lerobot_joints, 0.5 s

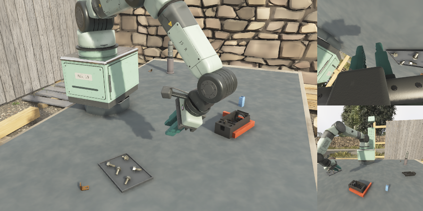R joints 33 68 11 72 -13 82 -53, 389 -246 94, -61 24 -75, 37 -76 -54, 22. Camera 638 -919 476, -36 84 -40, 92 39 -1
{"j1.pos": 33.1, "j2.pos": 68.1, "j3.pos": 10.5, "j4.pos": 72.2, "j5.pos": -12.5, "j6.pos": 82.0, "j7.pos": -52.7, "grip.pos": 23}

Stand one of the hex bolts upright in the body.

{"j1.pos": 33.1, "j2.pos": 77.1, "j3.pos": -1.6, "j4.pos": 59.6, "j5.pos": -8.9, "j6.pos": 95.3, "j7.pos": -29.8, "grip.pos": 23}
